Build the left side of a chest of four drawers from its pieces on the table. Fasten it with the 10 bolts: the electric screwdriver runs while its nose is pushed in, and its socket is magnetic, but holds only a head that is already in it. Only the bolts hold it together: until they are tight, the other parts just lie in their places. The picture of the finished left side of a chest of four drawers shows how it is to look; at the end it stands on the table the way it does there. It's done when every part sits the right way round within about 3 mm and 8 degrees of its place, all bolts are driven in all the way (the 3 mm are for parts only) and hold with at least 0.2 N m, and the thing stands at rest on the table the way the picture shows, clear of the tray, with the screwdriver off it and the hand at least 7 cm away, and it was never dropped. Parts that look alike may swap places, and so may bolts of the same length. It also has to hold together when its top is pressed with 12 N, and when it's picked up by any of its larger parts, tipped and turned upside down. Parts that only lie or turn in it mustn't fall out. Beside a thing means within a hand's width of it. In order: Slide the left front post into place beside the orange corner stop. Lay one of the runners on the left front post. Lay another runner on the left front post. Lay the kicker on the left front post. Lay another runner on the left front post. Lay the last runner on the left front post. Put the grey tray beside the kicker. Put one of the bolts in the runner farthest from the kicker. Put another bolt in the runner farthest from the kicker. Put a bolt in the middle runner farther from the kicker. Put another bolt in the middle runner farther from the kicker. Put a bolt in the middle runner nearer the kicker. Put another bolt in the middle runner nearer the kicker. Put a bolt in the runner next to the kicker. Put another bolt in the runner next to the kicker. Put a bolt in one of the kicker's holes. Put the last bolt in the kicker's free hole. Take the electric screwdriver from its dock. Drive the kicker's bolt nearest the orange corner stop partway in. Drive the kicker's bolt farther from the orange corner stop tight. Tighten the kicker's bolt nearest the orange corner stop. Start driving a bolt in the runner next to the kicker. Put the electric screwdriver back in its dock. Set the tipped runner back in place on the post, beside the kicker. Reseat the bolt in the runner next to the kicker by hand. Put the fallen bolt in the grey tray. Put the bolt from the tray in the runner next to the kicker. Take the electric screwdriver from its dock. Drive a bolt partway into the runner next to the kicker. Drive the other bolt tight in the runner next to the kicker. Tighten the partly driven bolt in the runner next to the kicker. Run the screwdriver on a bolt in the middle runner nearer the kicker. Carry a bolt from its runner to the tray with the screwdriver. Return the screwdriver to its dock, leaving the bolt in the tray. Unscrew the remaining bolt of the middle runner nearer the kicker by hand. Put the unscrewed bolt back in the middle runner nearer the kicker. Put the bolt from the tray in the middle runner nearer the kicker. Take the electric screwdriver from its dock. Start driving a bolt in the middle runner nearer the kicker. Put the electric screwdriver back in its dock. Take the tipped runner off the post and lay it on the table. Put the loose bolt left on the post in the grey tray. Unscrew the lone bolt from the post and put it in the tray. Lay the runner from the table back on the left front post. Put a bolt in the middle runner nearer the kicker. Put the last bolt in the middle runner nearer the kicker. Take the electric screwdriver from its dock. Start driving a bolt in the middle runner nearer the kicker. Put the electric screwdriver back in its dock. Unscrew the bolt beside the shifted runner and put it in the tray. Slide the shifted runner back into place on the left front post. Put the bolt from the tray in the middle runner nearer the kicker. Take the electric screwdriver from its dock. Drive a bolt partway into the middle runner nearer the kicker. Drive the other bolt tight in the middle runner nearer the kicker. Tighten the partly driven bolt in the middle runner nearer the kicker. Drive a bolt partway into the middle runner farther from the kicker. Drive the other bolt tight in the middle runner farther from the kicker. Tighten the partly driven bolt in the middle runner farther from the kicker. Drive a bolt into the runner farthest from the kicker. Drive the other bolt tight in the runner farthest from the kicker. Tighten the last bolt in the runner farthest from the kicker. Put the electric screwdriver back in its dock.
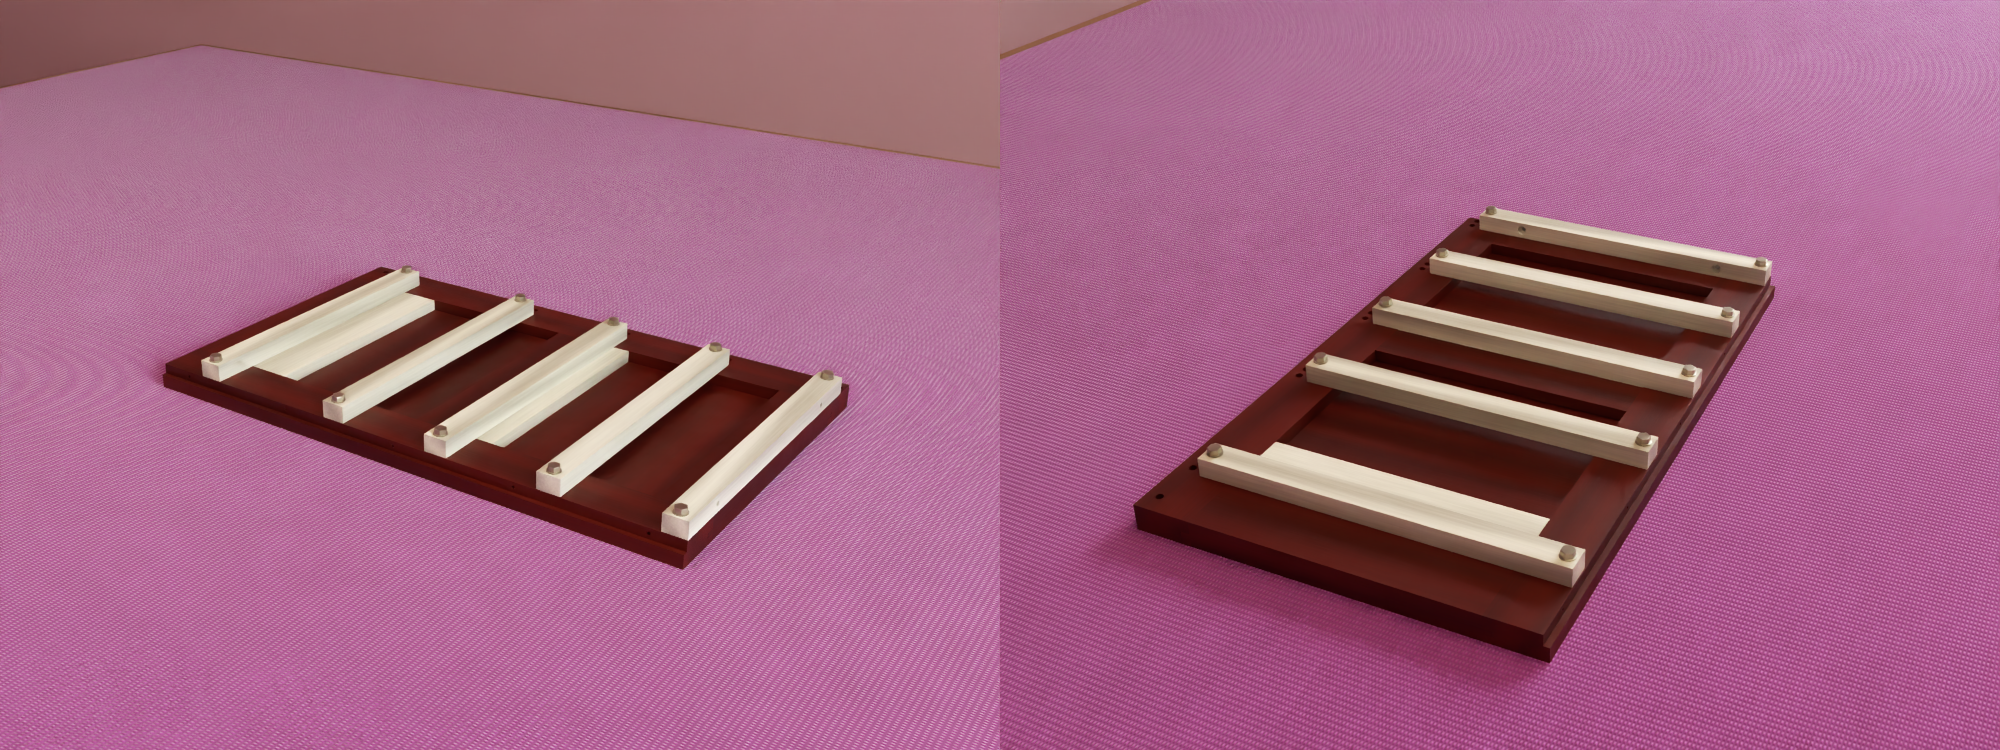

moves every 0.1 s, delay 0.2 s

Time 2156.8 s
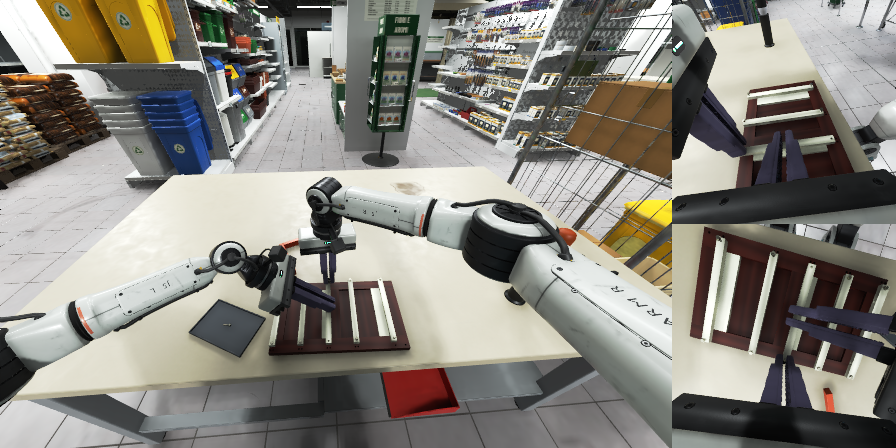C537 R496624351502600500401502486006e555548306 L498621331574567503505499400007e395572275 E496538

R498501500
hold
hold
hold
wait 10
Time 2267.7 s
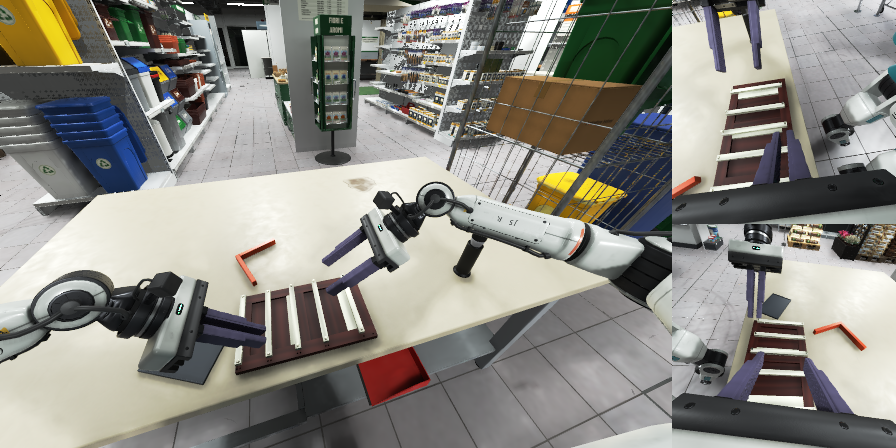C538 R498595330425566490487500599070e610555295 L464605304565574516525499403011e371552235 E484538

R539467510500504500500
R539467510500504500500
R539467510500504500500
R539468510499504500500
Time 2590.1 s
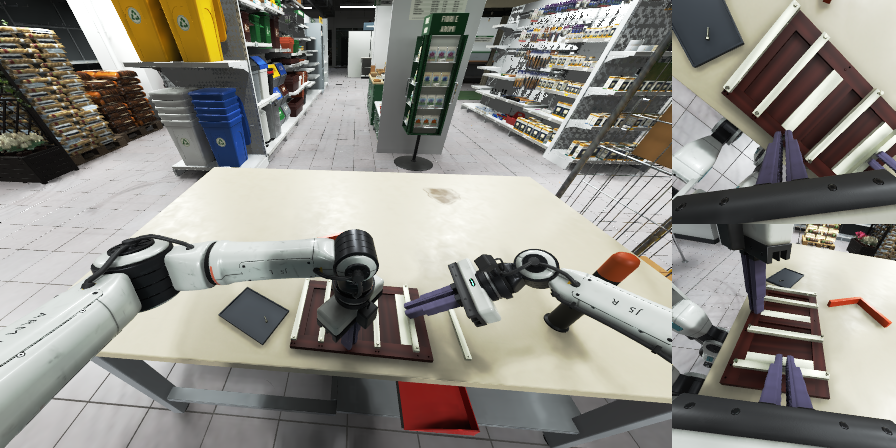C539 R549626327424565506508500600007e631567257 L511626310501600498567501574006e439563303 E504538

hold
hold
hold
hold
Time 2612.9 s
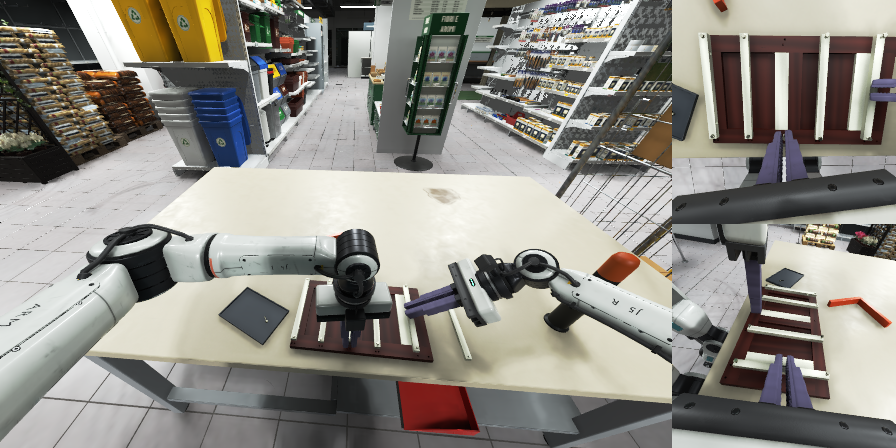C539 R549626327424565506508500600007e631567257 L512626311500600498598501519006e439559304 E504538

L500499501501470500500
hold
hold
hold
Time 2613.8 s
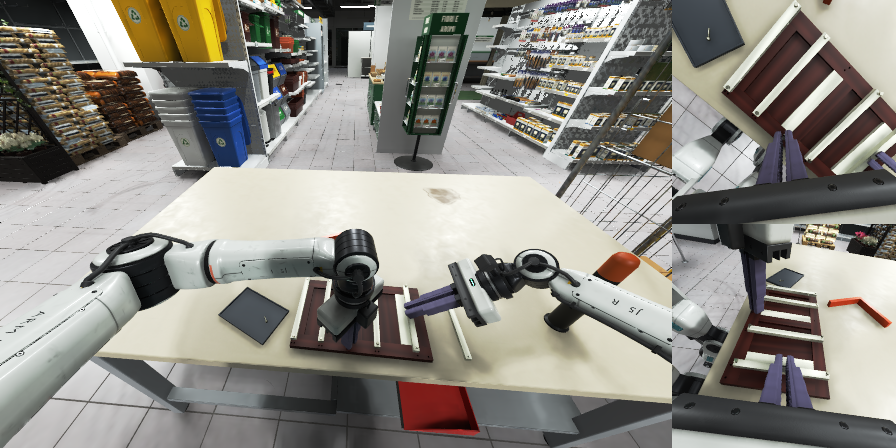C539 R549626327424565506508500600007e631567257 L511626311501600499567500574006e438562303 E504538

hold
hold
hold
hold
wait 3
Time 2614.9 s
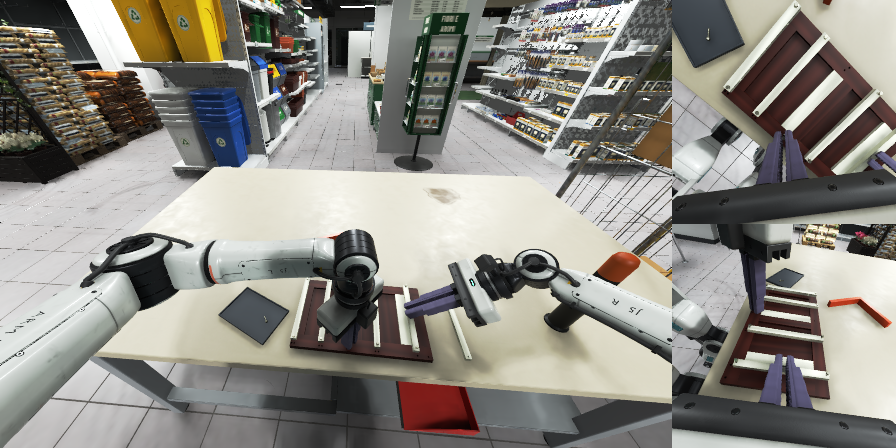C539 R549626327424565506508500600007e631567257 L511626311501600499567500574006e438562303 E504538

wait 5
L500499500
L500500500500500500515
L500501500500500500508
hold
hold
hold
L500500501499513501500
L500500501500534501500
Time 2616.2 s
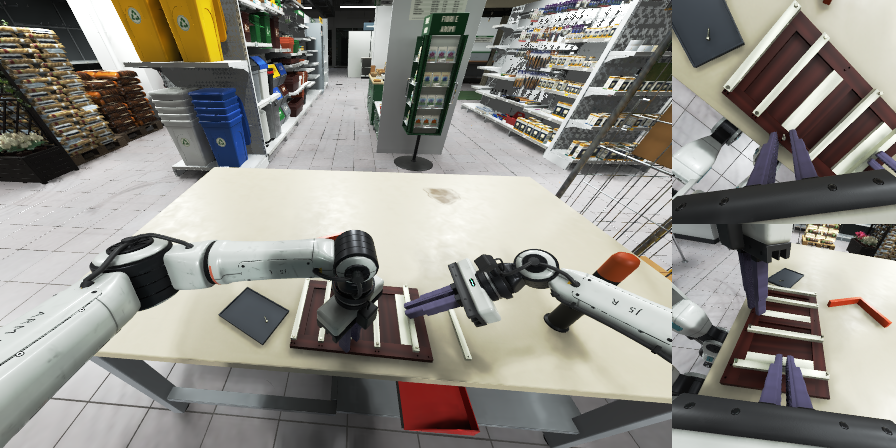C539 R549626327424565506508500600007e631567257 L511626311501600499568500574020e438562303 E504538

L501500501500547500500
L500500500500550500500
L500500500500550500500
L500500500500551500500
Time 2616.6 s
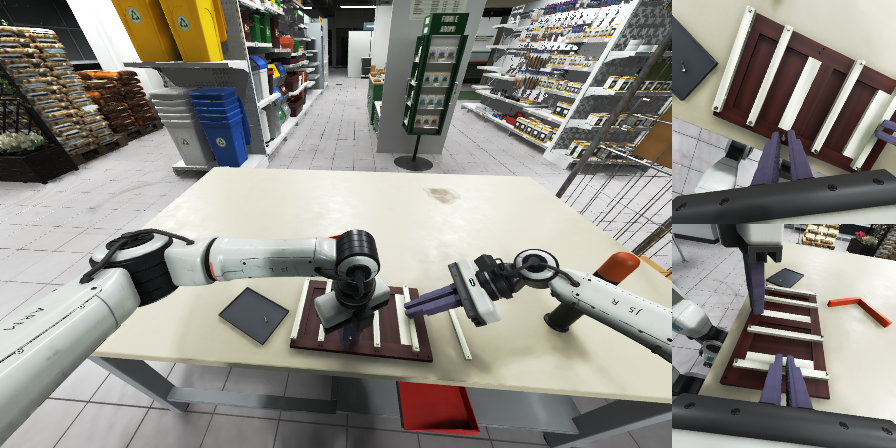C539 R549626327424565506508500600007e631567257 L512626311500600499592501539014e439560304 E504538

L500500501499551500500
L500501501499550500500
L501500501500550500500
L500500500500551500500
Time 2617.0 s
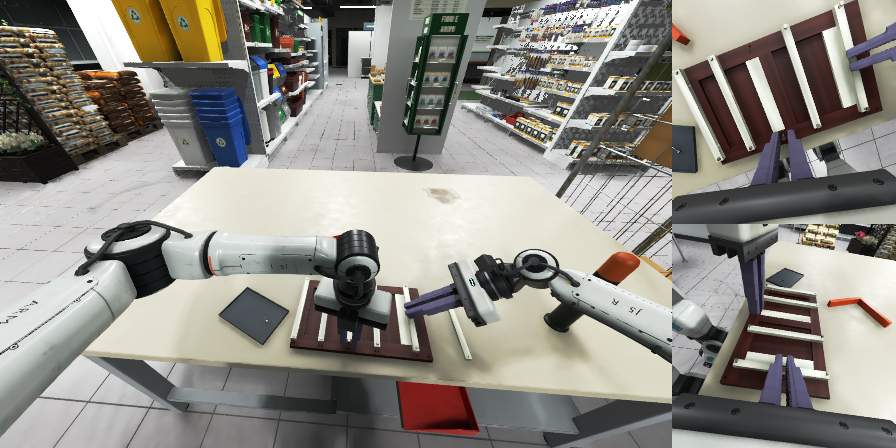C539 R549626327424565506508500600007e631567257 L513626312499600499593500465014e439557305 E504538

L500500500500551500500
L500500501500550500500
L500501500500550500500
L500501500499551500500
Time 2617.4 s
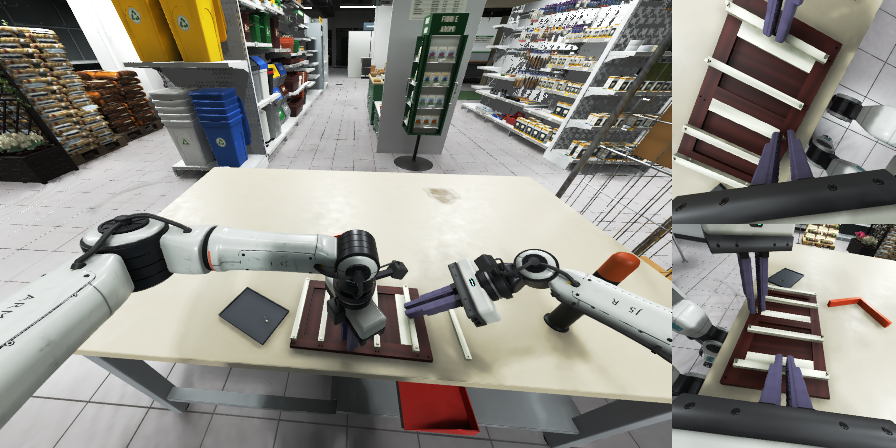C539 R549626327424565506508500600007e631567257 L514626312498600500543500410014e439554305 E504538

L500500501499551500500
L500500501500551500500
L500500500500550500500
L500500500500550500500
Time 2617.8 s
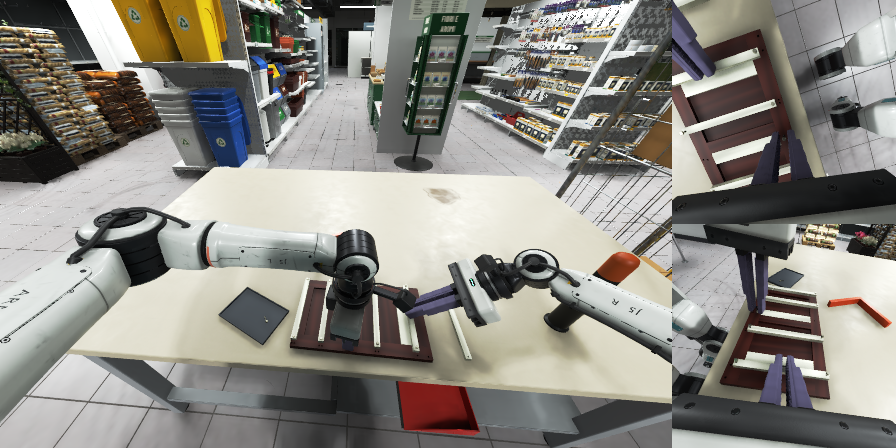C539 R549626327424565506508500600007e631567257 L515626311499600500469500405014e439552306 E504538

L501500500500551500500
L500501500500551500500
L500501500500551500500
L500500501500550500500
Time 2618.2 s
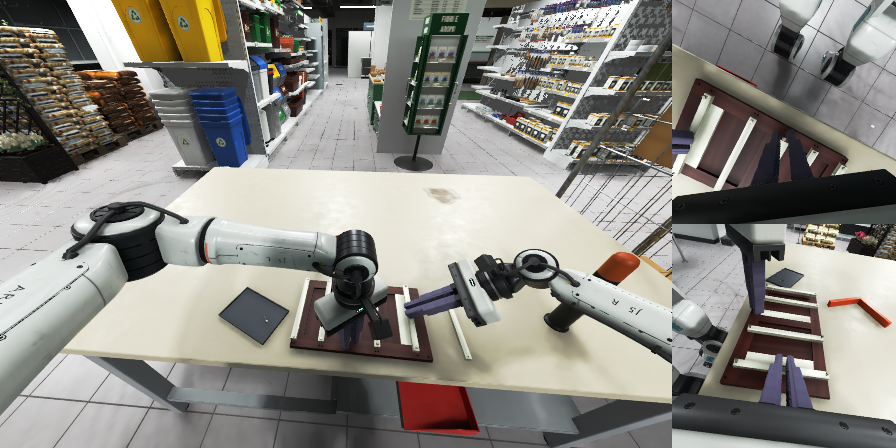C539 R549626327424565506508500600007e631567257 L515626309500600501412501453014e439550306 E504538

L500500501500550501500
L500500501500551501500
L500500500500551500500e502493501
L500501500500550500500
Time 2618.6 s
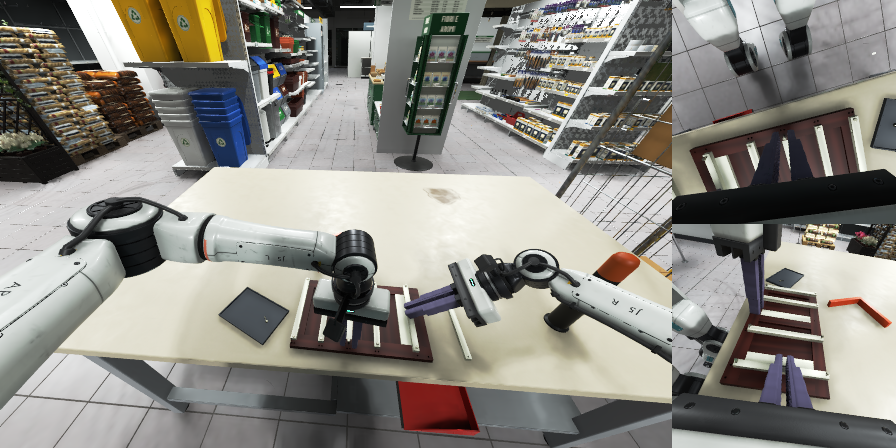C539 R549626327424565506508500600007e631567257 L513626308501600501404501527014e439548306 E504538

L500501500500537500500
L500500500499517500500
hold
hold
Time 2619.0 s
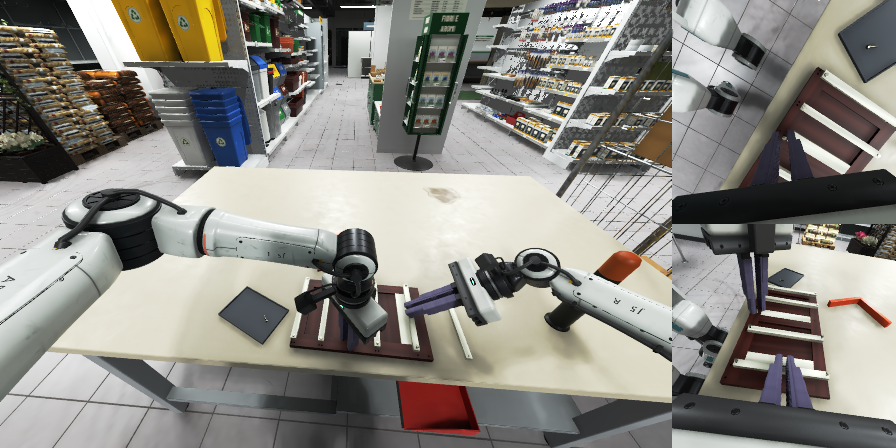C539 R549625327424565506508500600007e631566257 L512625308502600501443500582014e439545306 E504538

L501501501500499501486
hold
L500501500500500500500
hold
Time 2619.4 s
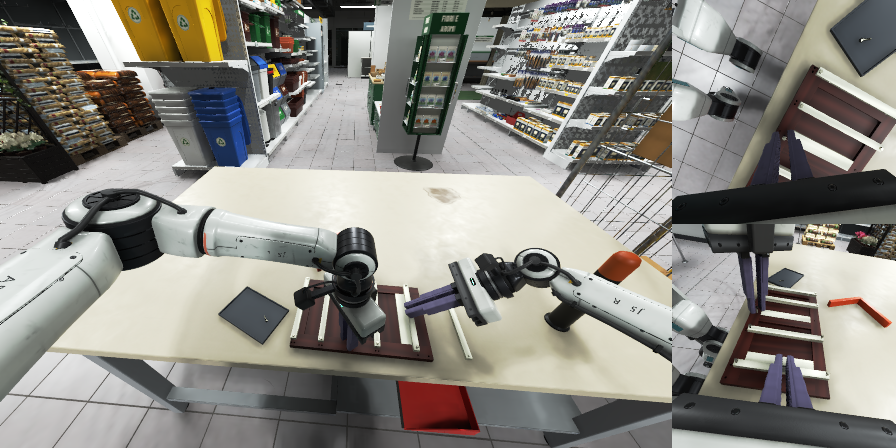C539 R549625327424565506508500600007e631566257 L512625309501600500446501584014e440545306 E504538

hold
hold
hold
hold
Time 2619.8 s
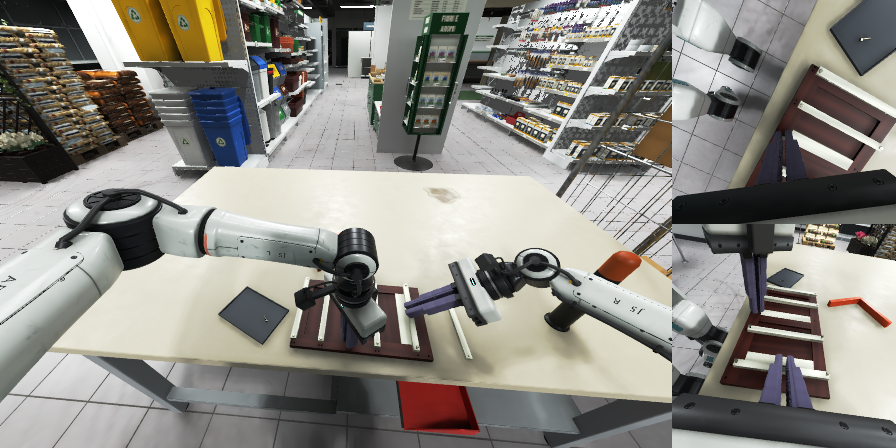C539 R549625327424565506508500600007e631566257 L512625309502600500446501584006e440545306 E504538

hold
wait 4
L500501500500490500500
L500500500500471500500
L500500500500456500500
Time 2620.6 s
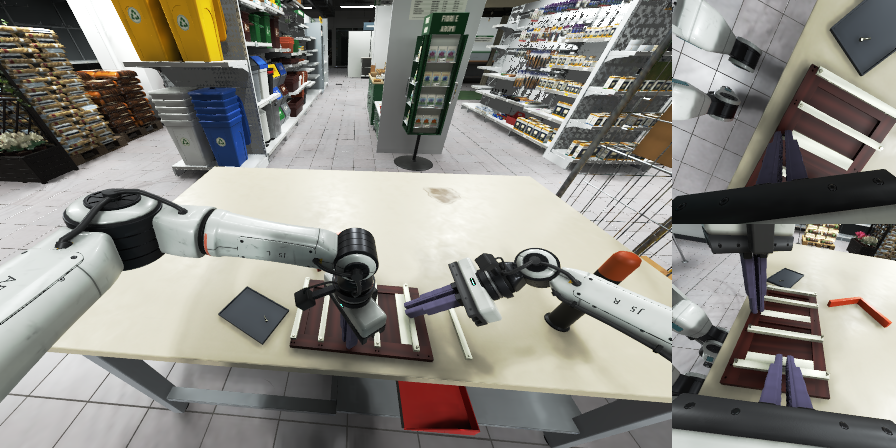C539 R549625327424565506508500600007e631566257 L512625309502600500444501583006e440545306 E504538

L500500500499450500500
L500500500499449500500
L500500499499449500500
L500500499500450500500
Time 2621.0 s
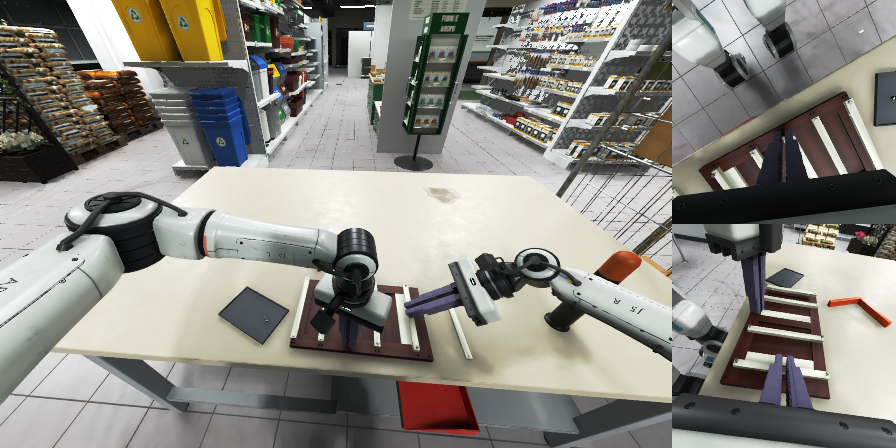C539 R549625327424565506508500600007e631566257 L513625309501600501405501532006e439546306 E504538

L500500499500450500500
L500500499499449500500
L500500499499449500500
L501500499499450500500
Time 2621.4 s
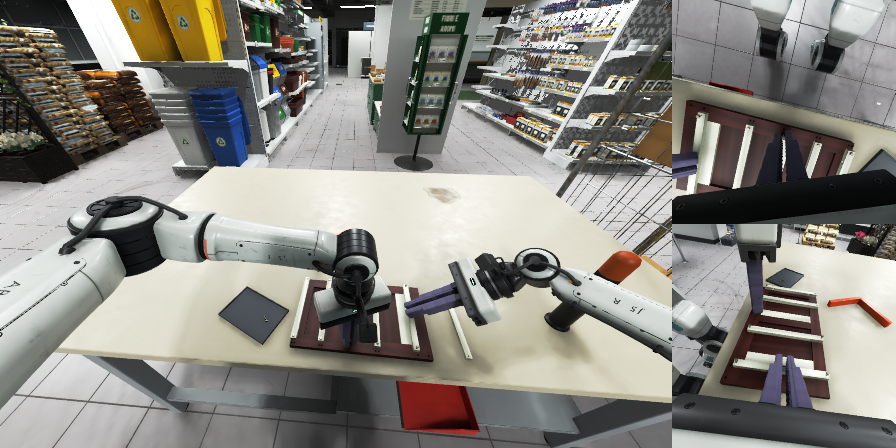C539 R549625327424565506508500600007e631566257 L514625309500600502409501458006e439548306 E504538

L501500500499450500500
L501500500500449499500
L501500500500449499500
L501500500500450500500
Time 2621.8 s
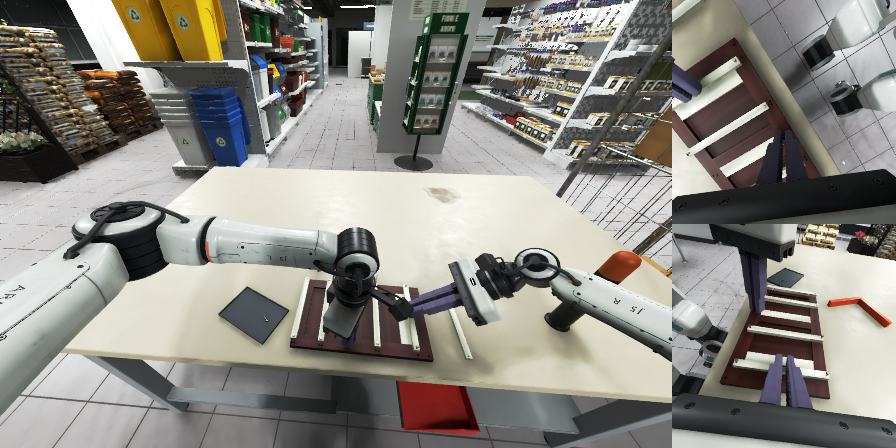C539 R549625327424565506508500600007e631566257 L515625311498600500464500407006e439550306 E504538

L501500500500450500500
L501500500500449500500
L501500500500449499500
L500501501500450500500e499502499
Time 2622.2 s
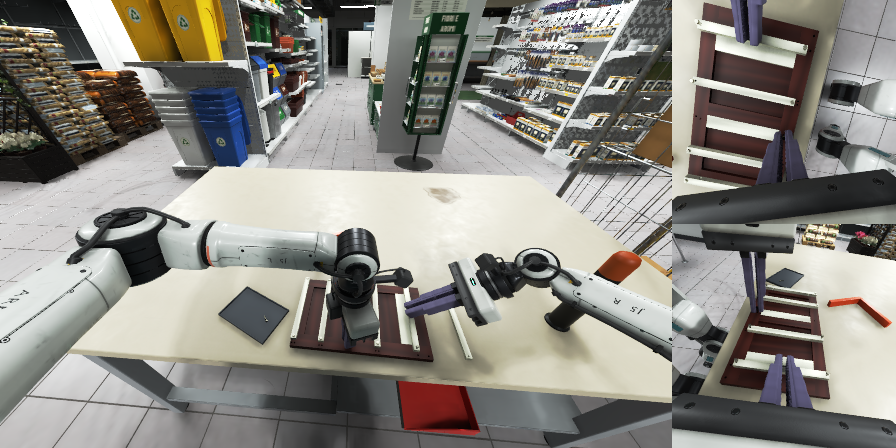C539 R549625327424565506508500600007e631566257 L514625311498600500539500408006e439552306 E504538

L500501501500450500500
L500501500500449500500
L500501500500449500500
L500501501500449500500
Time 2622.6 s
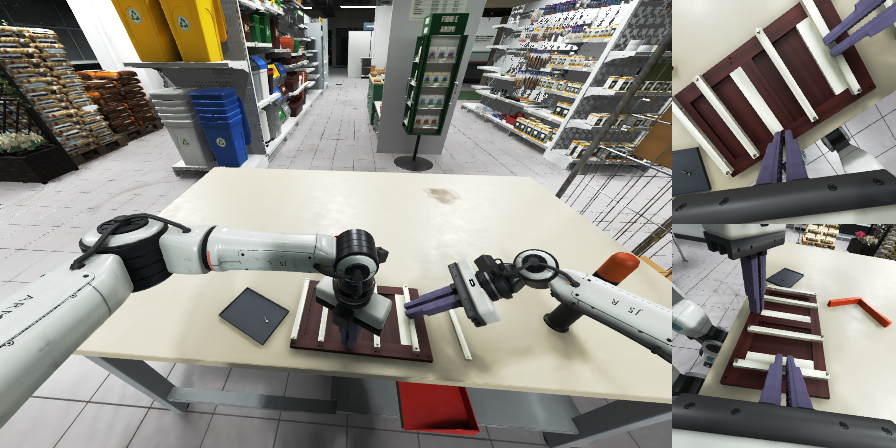C539 R549626327424565506508500600007e631567257 L513626312499600498592500460006e439554305 E504538

L500501501500449500500
L500501501500450500500
L500500501500450500500
L500500501500459501500
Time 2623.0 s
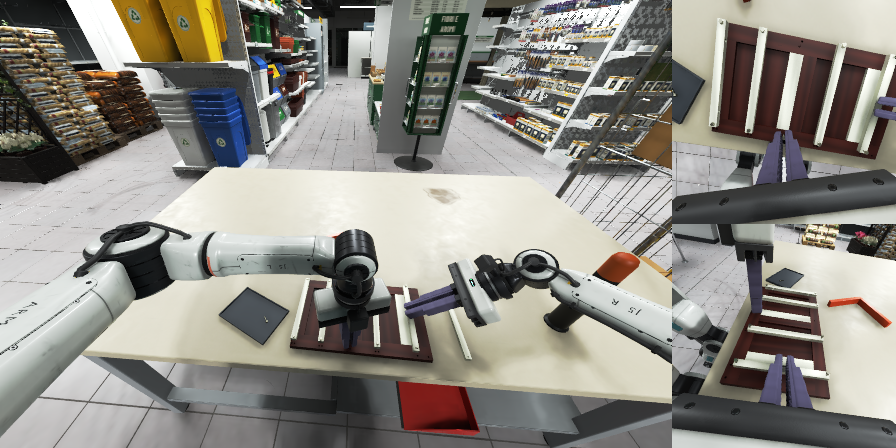C539 R549626327424565506508500600007e631567257 L512626311501600498594500535006e438558304 E504538

L500499500500479501500
L501499500500494500500
hold
hold
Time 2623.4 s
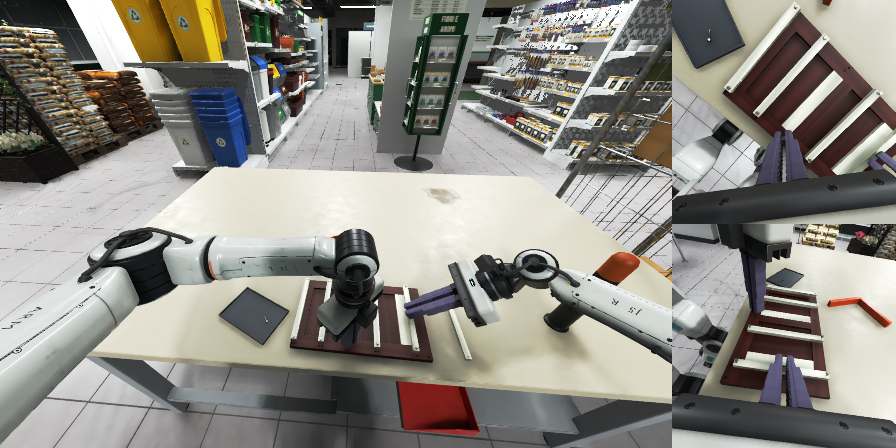C539 R549626327424565506508500600007e631567257 L511626310501600499567501574006e438560304 E504538

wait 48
L500499501
L500498500
L500497500
L500497500
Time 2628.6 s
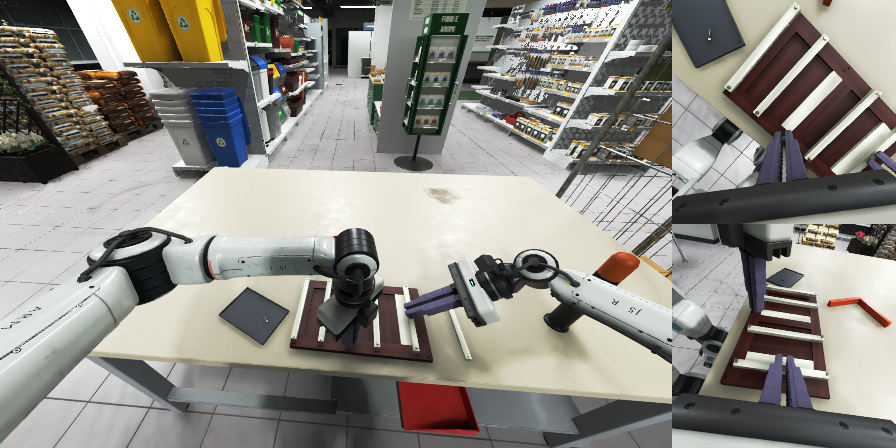C539 R549626327424565506508500600007e631567257 L511625311501600499567500574006e438560304 E504538

L500498501
L500499501
hold
hold
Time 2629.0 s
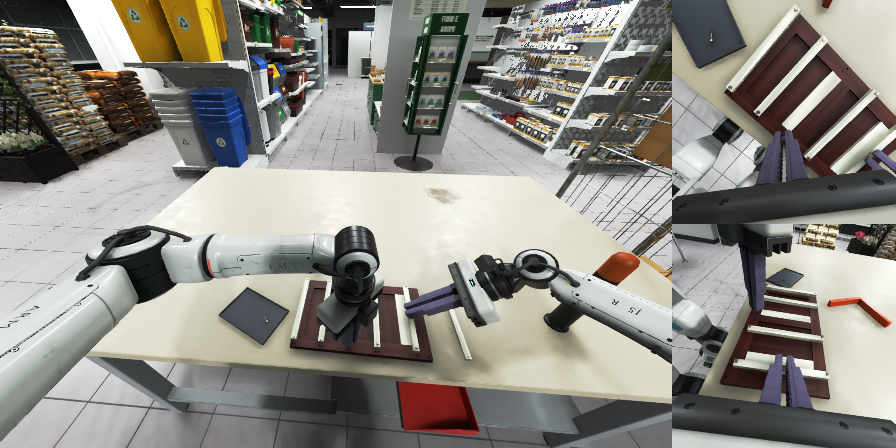C539 R549626327424565506508500600007e631567257 L511624311501600499567500574006e438559304 E504538

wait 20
L500499500
L499493501
L496486502501501501500
L484487506505502504500
L470493511510503507500
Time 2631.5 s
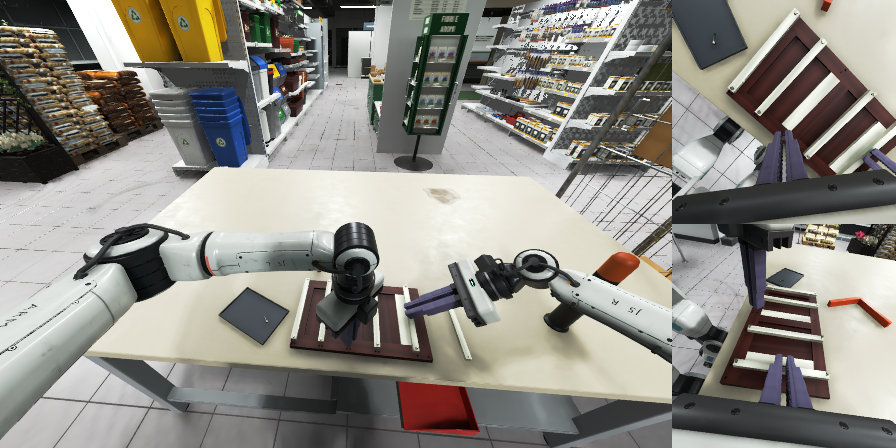C539 R549626327424565506508500600007e631567257 L511622311501600499567500574006e438559304 E504538

L459500515513505509500
L455504516514505510500
L453504517514505511500e476489497
L453504517514505511500
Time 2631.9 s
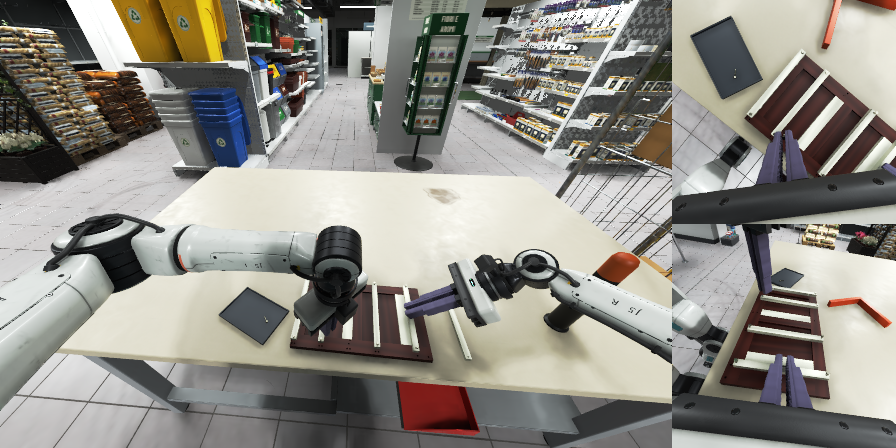C539 R549626327424565506508500600007e631567257 L497619315491598515572496569006e432554304 E504538

L453504517514505512500
L453504517514505512500
L454504516514505512500
L454503516514505512500
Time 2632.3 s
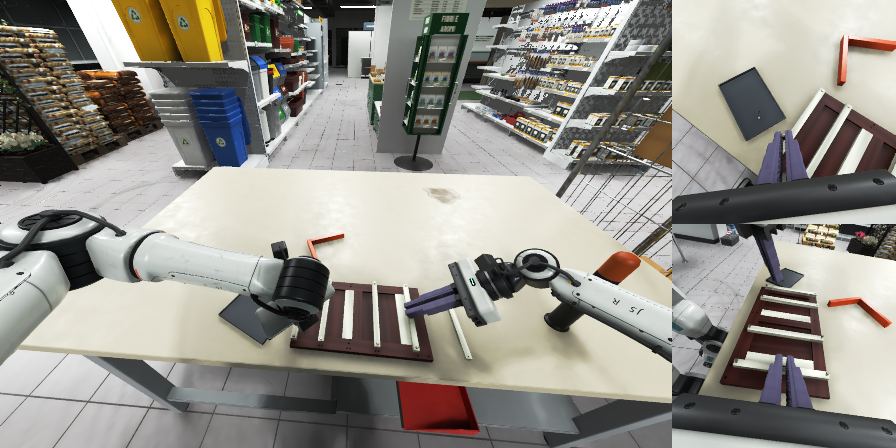C539 R549625327424565506508500600007e631567257 L477620322477590537578494562006e421550302 E504538

L455503515513504512500e483496493
L458503514512503512500
L469505511509503509500
L482509507505502506500
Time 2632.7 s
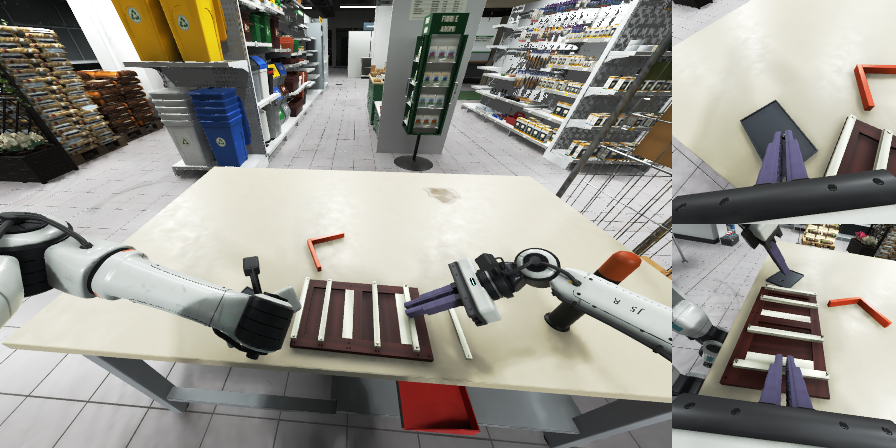C539 R549625327424565506508500600007e631566257 L457621328465575556583497556006e412548298 E504538

L491511503
L497511502501500501500
L499508501
L501505500
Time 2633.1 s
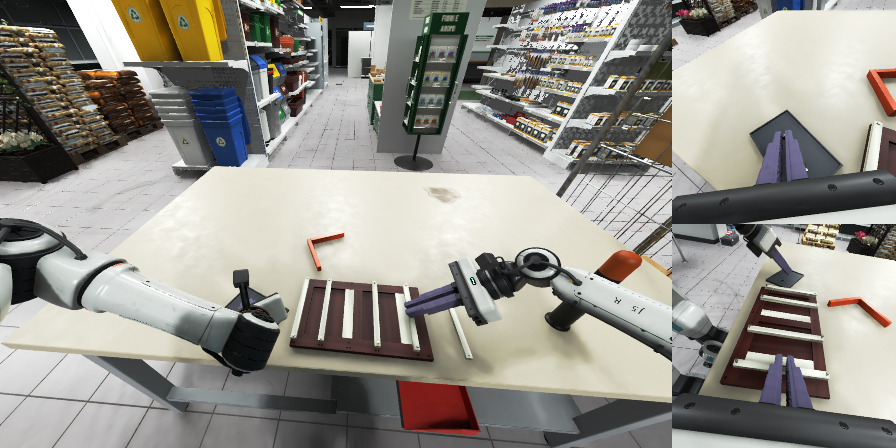C539 R549625327424565506508500600007e631566257 L450624330461568562584499554006e409550297 E504538

L501503500
hold
L500501500
L500501500
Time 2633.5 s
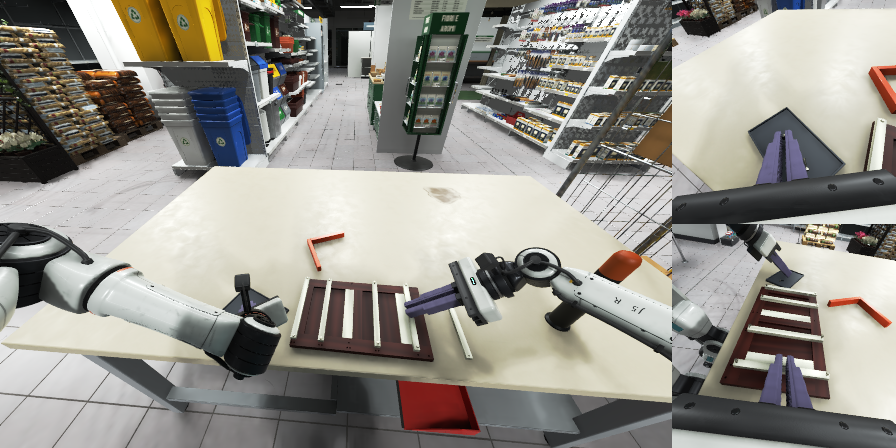C539 R549625327424565506508500600007e631566257 L450626330461568562584499554006e410551297 E504538

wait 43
L500501501500500500514
L500501501500500500508
hold
hold
hold
hold
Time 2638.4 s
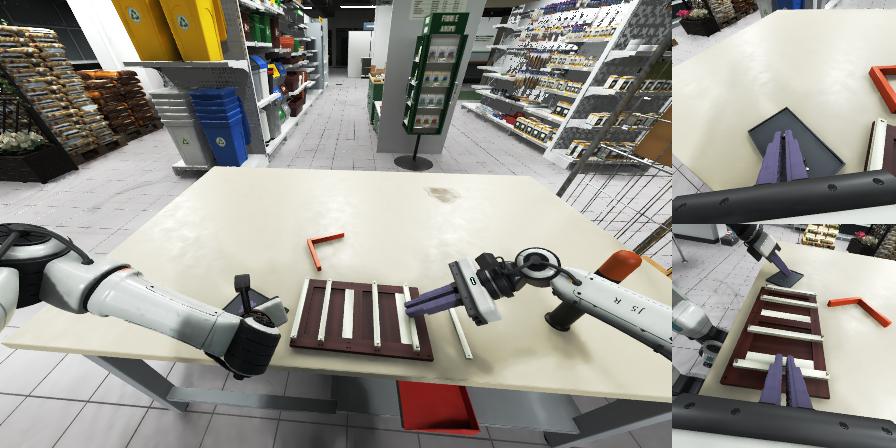C539 R549625327424565506508500600007e631566257 L450627330461568562584499554009e410551297 E504538

R501505498 L500500501
R502498498 L500496501
R503490498497502498523 L500491501
R504486500494505496500 L500484500
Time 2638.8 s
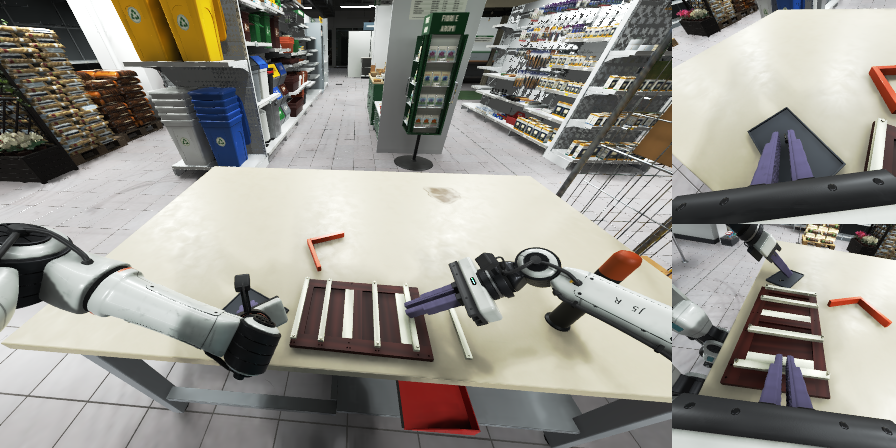C539 R549625327425566506508501600007e631566256 L450626330461568562584499554014e409551297 E504538

R507490499492508494500 L500480500
R509496499490511493500 L501478500e498485500
R511500499488513492500 L501477500
R511501499488513492500 L500481500
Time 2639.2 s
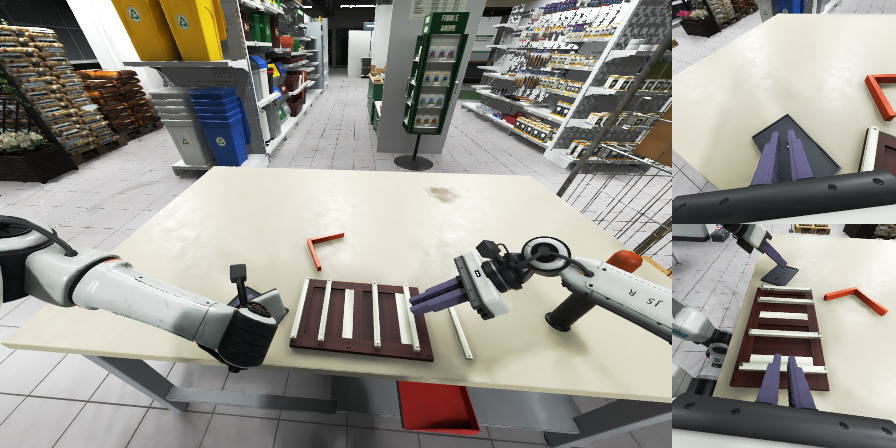C539 R551620326430571506517509598024e633563256 L450619330461568562584499554014e408548296 E504538

R511502499489513492500 L499488500
R511500499489513492500 L500494500
R511500499489513492500
R510500499490514492500 L500500500
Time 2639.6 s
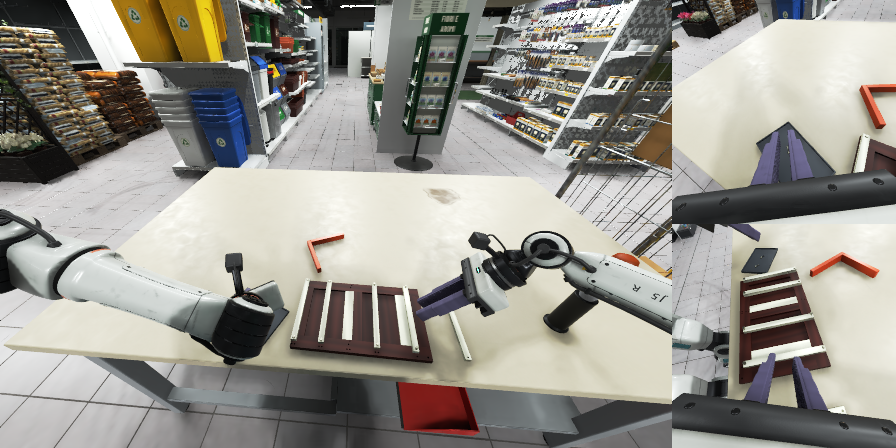C539 R556622326440580506538522590030e633559257 L450614330461568562584499554014e407545296 E504538

R511501499491514492500
R511500499491515492500
R510500498491515491500
R511501498492515491500
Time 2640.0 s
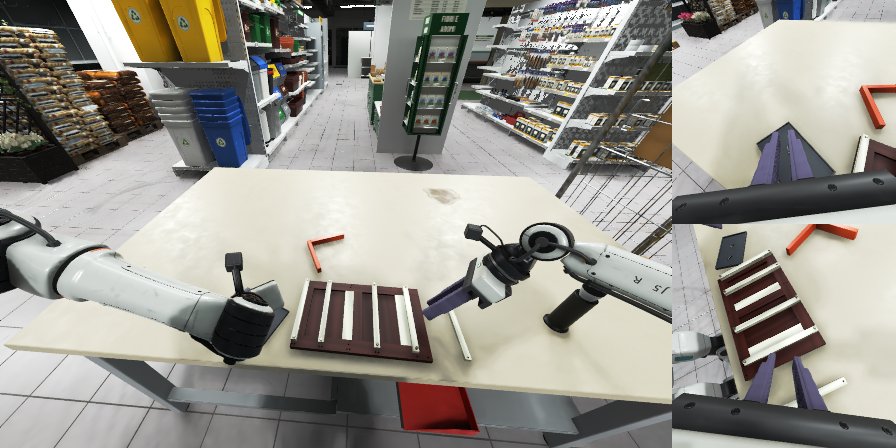C539 R561622325452587505559529575030e633556259 L450614330461568562584499554014e407545296 E504538

R511500499493515492500
R511501499493515492500
R511501499494516491500
R511501499494516491500
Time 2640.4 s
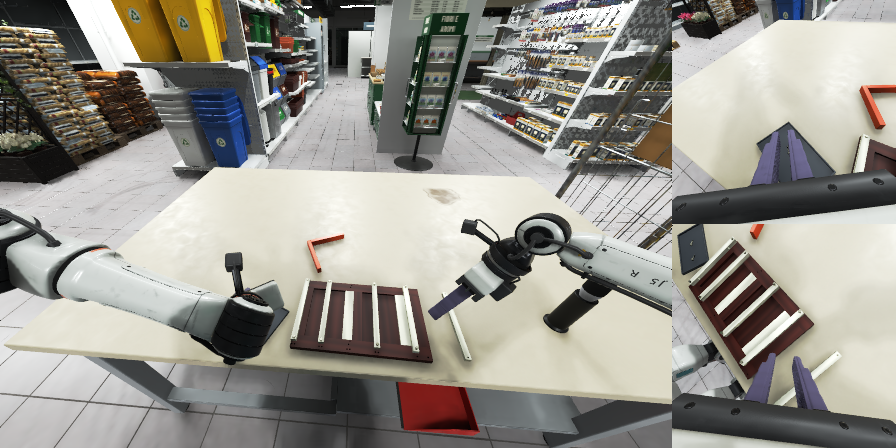C539 R565622325464593504578527556030e632554261 L450614330461568562584499554014e407545296 E504538

R511500499495516492500
R512500499495516492500
R512500499496516491500
R511500499497517491500
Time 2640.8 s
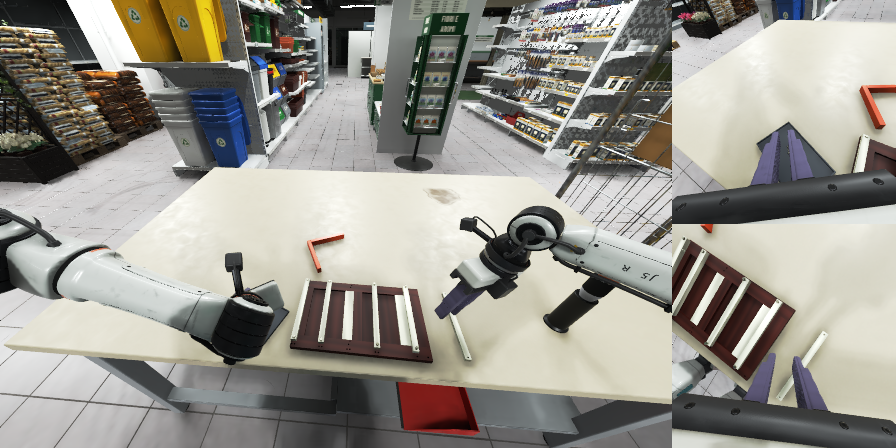C539 R570622324478597503592520533030e631553263 L450614330461568562584499554014e407545296 E504538

R510501498497517491500
R511501499497516492500
R510502499498514492500
R507508499498510494500
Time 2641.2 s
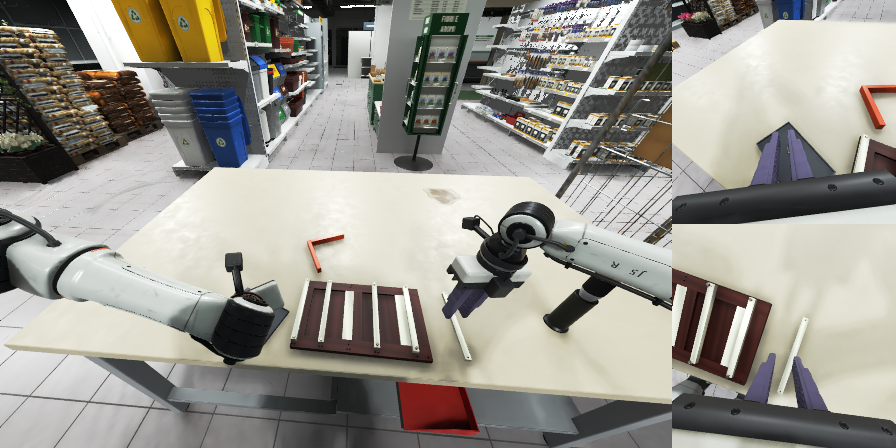C539 R575622324491600503599508508030e630552266 L450614330461568562584499554014e407545296 E504538

R505514499499506496500
R503517499499503498500
R501515500500501500500
R500509500
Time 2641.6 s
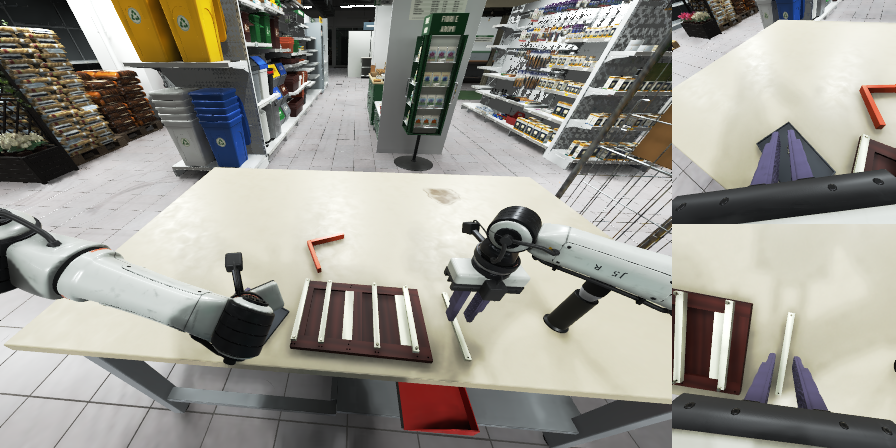C539 R578627324500600501600500494030e628553268 L450614330461568562584499554014e407545296 E504538

R500503500
hold
hold
hold
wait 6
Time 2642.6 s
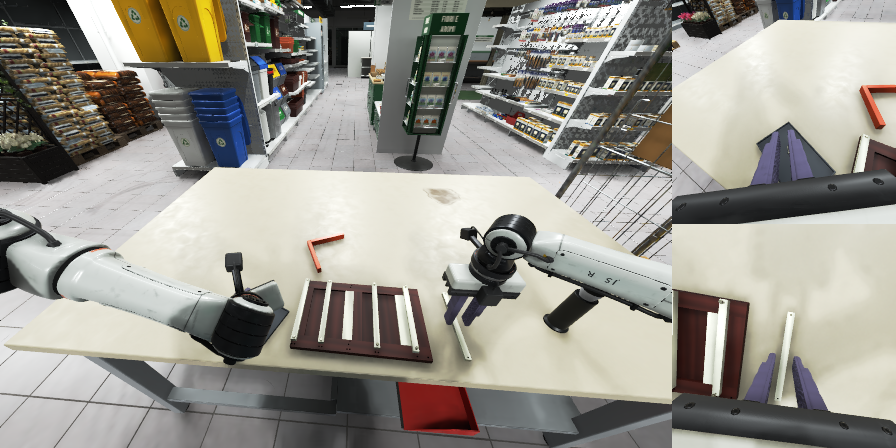C539 R578630324499600501600501493030e628554268 L450614330461568562584499554014e407545296 E504538

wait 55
R500502500
R500506500500500499500
R500508500
R500508500
R501506500
hold
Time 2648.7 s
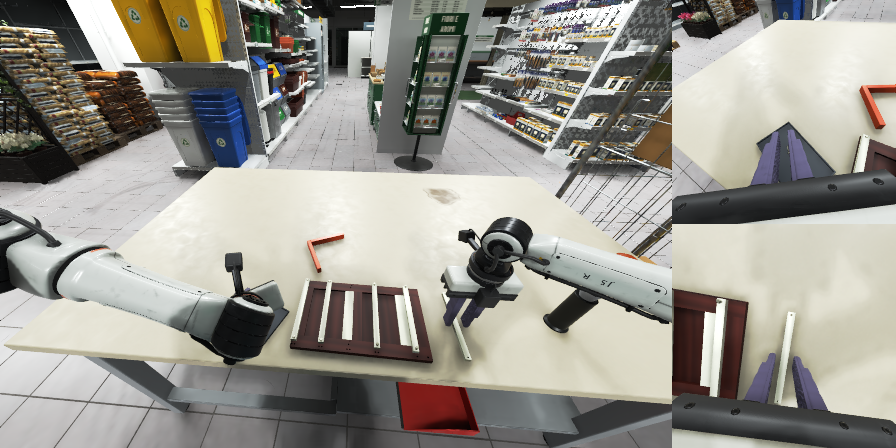C539 R578632324500600501600500493030e627555268 L450614330461568562584499554014e407545296 E504538

hold
R500500500500500499470
hold
R499500500500500500500
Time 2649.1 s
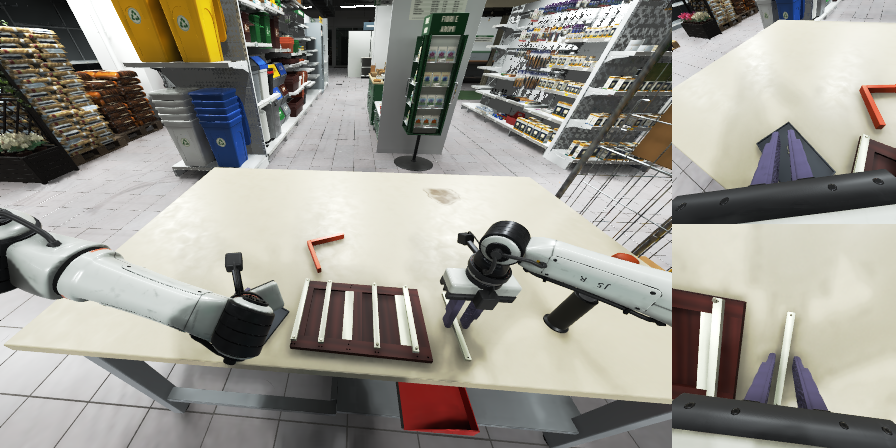C539 R578633324500600501600500493030e627556268 L450614330461568562584499554014e407545296 E504538

hold
hold
hold
hold
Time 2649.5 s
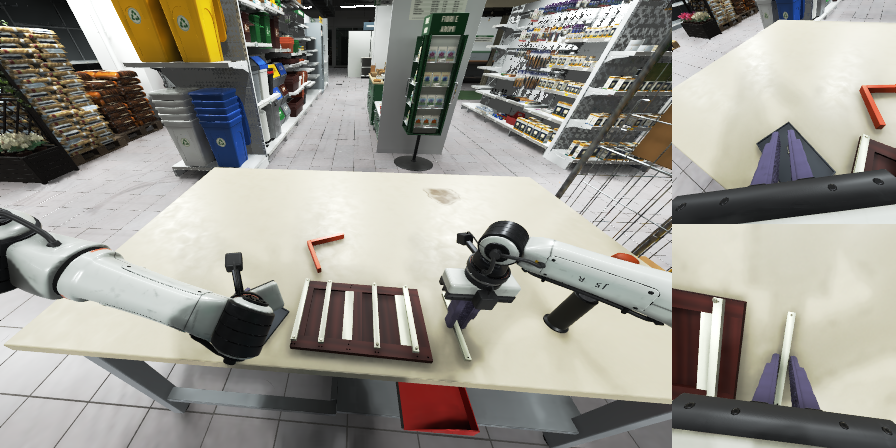C539 R578633324501600501600499493012e627556269 L450614330461568562584499554014e407545296 E504538

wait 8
R500497500
R500488500
R499480500500498500500
R497477500500495500500
R493479501500490500500
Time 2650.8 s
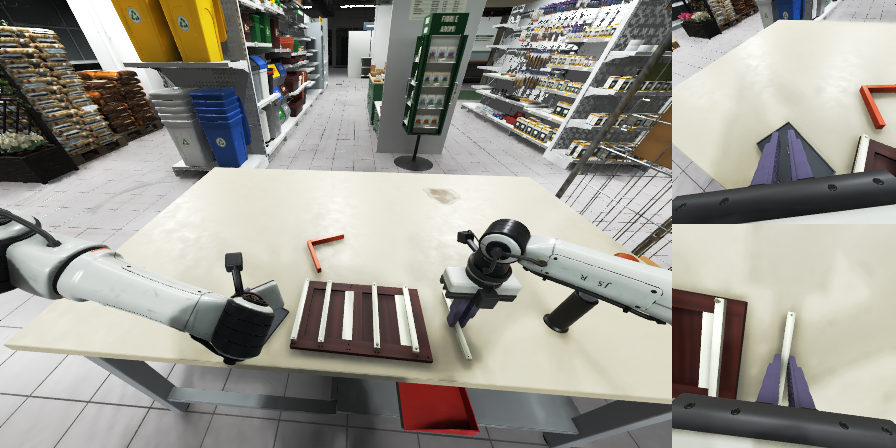C539 R578631324501600501600500493012e627555268 L450614330461568562584499554014e407545296 E504538

R490488501499485500500
R487496501499482500500
R487499501500481500500
R486499502500481500500
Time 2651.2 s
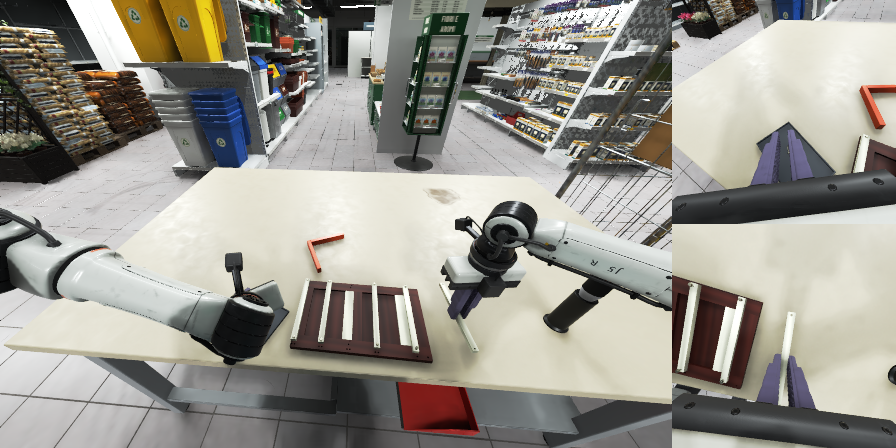C539 R575623324500600501600500508012e626552270 L450614330461568562584499554014e407545296 E504538

R486500502500481500500
R486501501500481500500
R487500501500481501500
R486500501500481501500
